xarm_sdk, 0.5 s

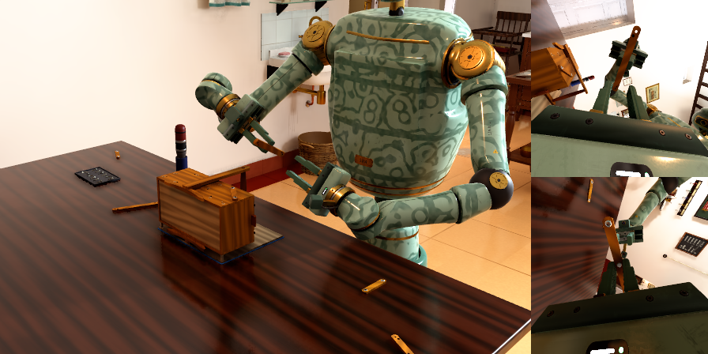R 482 -38 322, 0 89 -45, -52 38 76, 13. L 459 39 280, 0 -96 29, -43 26 86, 28. Base. Camera 1426 929 757, -65 -67 -36, -72 70 1
right.set_servo_cartesian([482.5, -38.3, 321.8, 120.5, 27.7, -164.5])
right.set_gripper_position(100)
left.set_servo_cartesian([459.0, 38.9, 279.6, 71.3, -24.5, 8.2])
left.set_gripper_position(219)
base.move(0.0, 0.0, 0.0)

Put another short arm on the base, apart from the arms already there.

right.set_servo_cartesian([492.0, -100.9, 276.4, 150.0, 22.9, -145.4])
right.set_gripper_position(2)
left.set_servo_cartesian([469.2, 109.7, 229.2, 96.8, -5.8, -0.3])
